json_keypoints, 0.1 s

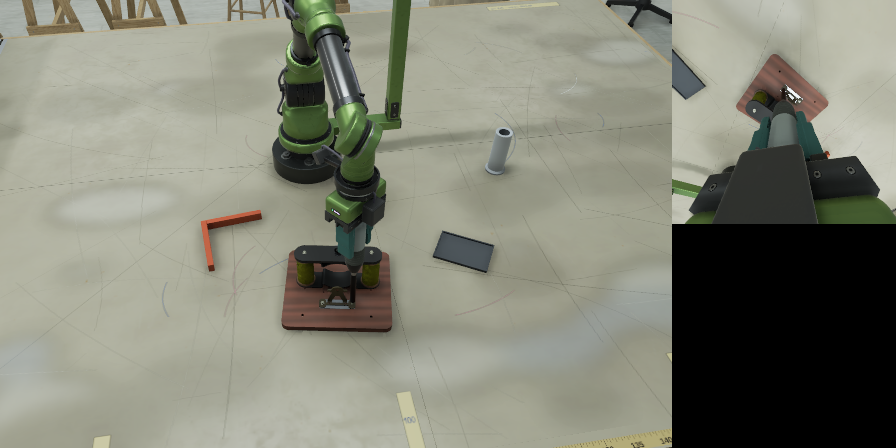R 452 33 949, 0 0 -100, 64 -77 0, 35. Camera 1078 -95 1652, -69 11 -72, 15 99 0
{"arm": {"points": [452.4, 33.2, 1069.5, 434.7, 53.9, 949.4, 469.9, 11.8, 949.5]}}

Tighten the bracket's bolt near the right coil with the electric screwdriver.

{"arm": {"points": [453.8, 32.7, 1070.0, 439.3, 49.7, 950.0, 468.1, 15.4, 950.0]}}
